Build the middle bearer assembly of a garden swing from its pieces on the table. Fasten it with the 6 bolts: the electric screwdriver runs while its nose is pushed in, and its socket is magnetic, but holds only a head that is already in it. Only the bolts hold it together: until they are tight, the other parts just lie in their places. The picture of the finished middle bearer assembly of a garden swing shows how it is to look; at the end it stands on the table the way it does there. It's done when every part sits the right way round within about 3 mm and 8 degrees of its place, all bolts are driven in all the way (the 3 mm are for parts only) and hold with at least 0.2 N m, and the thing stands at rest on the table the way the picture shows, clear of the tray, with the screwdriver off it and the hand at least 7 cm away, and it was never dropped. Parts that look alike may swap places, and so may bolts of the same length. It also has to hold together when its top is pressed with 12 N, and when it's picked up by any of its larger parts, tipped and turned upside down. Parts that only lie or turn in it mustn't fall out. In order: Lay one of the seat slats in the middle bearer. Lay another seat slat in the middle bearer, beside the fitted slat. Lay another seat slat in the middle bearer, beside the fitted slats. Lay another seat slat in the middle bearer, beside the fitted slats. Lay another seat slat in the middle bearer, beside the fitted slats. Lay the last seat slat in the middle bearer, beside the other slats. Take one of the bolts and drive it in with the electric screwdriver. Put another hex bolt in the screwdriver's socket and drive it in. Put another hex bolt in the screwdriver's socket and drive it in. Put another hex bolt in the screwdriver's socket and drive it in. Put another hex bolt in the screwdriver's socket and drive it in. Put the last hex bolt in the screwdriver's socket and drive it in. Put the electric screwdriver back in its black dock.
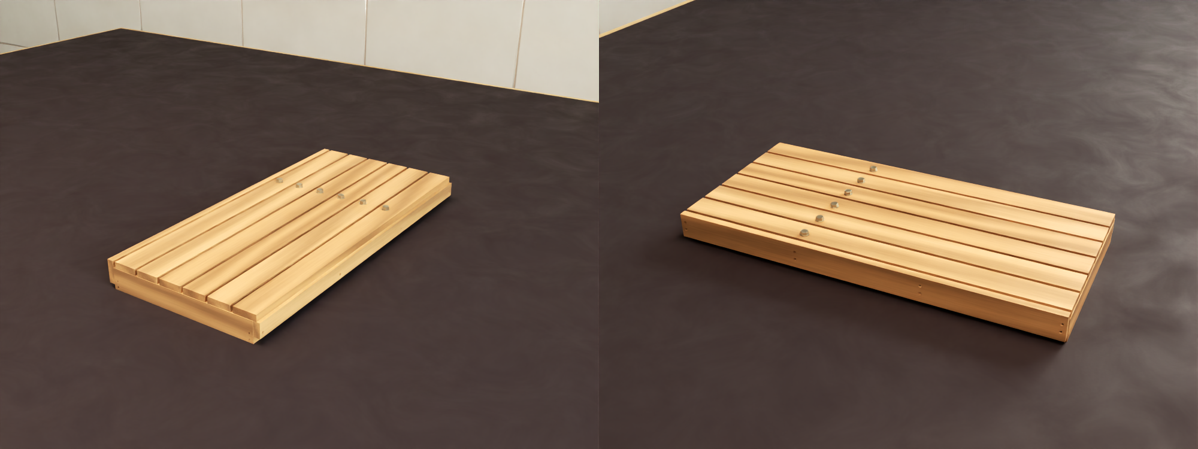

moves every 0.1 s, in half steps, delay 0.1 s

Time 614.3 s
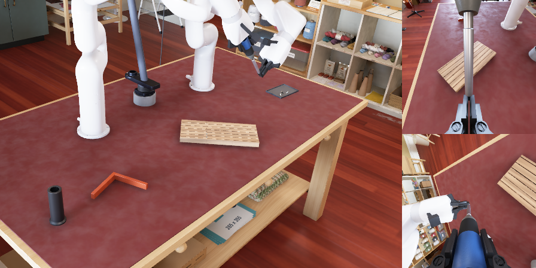C530 R556631657545579543439562451035e423582634 L578667679449571451430500572002e523581758

R500500502465438463500 L500496498507500493500
R503502504465438463500
R501502504466438465500
R501502504468444469500
R498502502490480489500 L498498498
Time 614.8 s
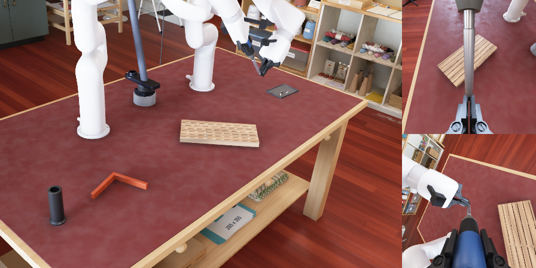C530 R556631657546578543490553416035e422582634 L578666679454576455430499571002e521581759

R498502502512520510500
R500502500526544524500
R500500502527546526500
R500500500519530517500
R500500502
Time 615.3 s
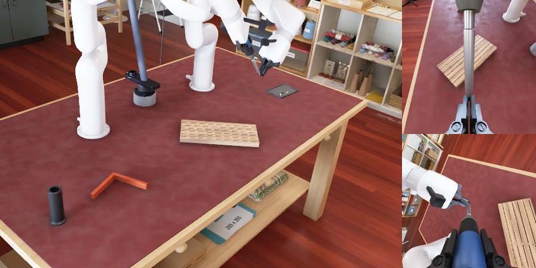C530 R556631657546578543487554417035e422581634 L578666679453576455430499572002e521581759

hold
hold
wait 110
L500500498498500500514
L500500498498500500504
R500500502 L500500500500500502500
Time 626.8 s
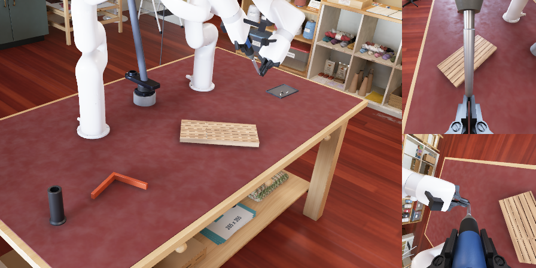C530 R556631657546578543477557421035e422581634 L578666679453576455430499572002e521581759

L498500500
hold
hold
hold
hold
hold
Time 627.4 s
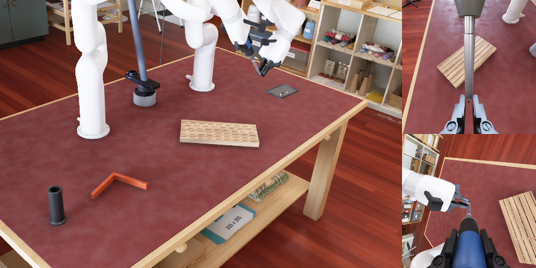C530 R556631657546578543476557421035e422582634 L578666679453576455430499572011e522581758

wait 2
R495490495 L507494505
R488484488 L514484510
R467488475494500503500 L526474524503492495500
R447504464487502508500e458496491 L530472535509482490500
R429528465482502511500 L535480541514470486500
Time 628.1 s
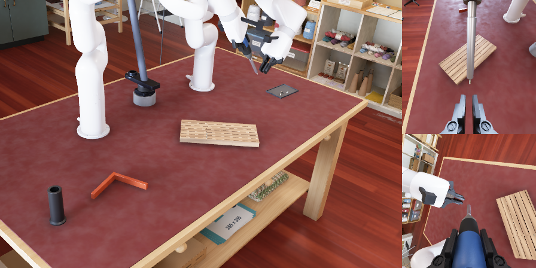C530 R551630654545580541476555420035e419581634 L581663682456577454428499569010e521581759

R421546465478504512500 L533494541520464485500
R417560465474504513500 L529506538524460484500
R419562467474502515500 L526512536526458485500
R419568463474502515500 L524518536528454487500
R421568465474504515500 L524522536529454489500
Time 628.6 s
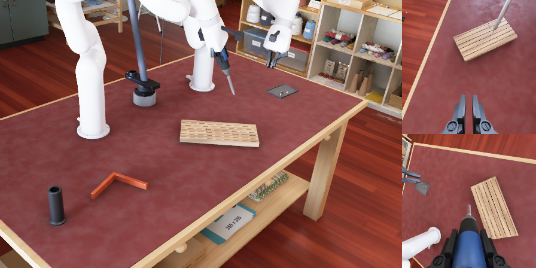C530 R532643645536591522468534411035e405581633 L589663692480589460409499541010e510582765

R424570468474504513500 L522526537529452491500
R433570473476504512500 L525526538531450493500
R446568481482502511500 L525530542532446495500
R463560488487502508500 L528532544530444497500
R481544495492500503500 L526534544529442501500
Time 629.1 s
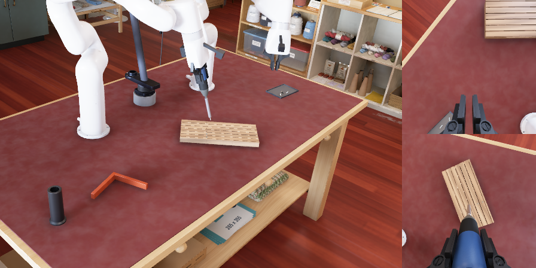C530 R515661638527596502463512408035e394583635 L595669703499598480400499497010e504583763

R489532498 L528530546527438506500
R498516500 L529530550526434508500
R500506500 L529532554522432509500
L530536556520428511500
L532536557516426513500
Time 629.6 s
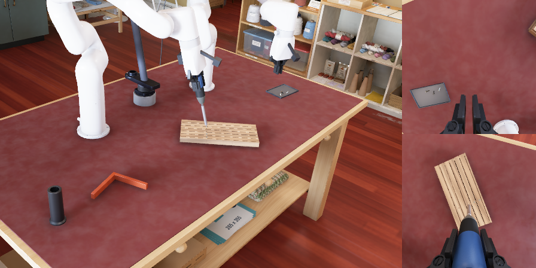C530 R513667637526597500463510407035e394583636 L603677716498600501418499443010e510582757

L532538557513424514500
L534536557510424512500
L534540559508420511500
L533540553504422510500
L534542555501420508500
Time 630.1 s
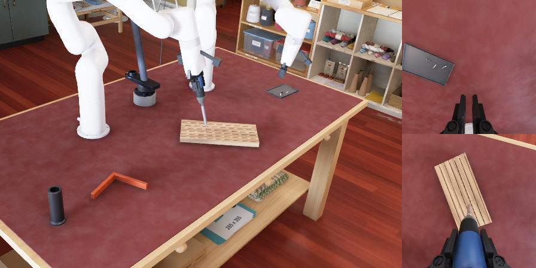C530 R513667637526597500463510407035e394583635 L611687730484599504473500404010e526581755

L532542557501420506500
L534538557501420504500
L534540557499418504500
L536542555498420502500
L536548557500422500500
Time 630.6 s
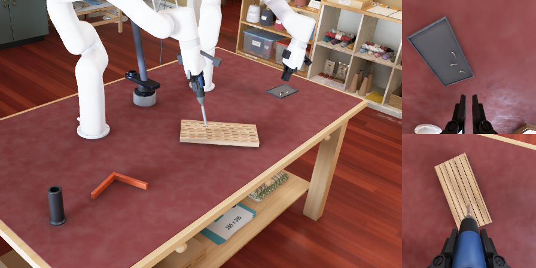C530 R513667637526597500463510407035e394583636 L619697744480597490543500410010e539583757

L530552546500438500500
L524554533500454500500e538514518
L511548516500476498500
L505538507500490498500
L500522500
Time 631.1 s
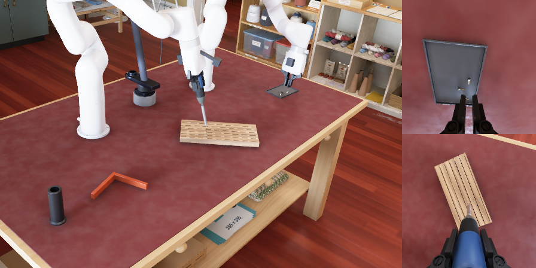C530 R513667637526597500463510407035e394583635 L625710753485597483576500435010e549587761

L500508500
hold
hold
hold
hold
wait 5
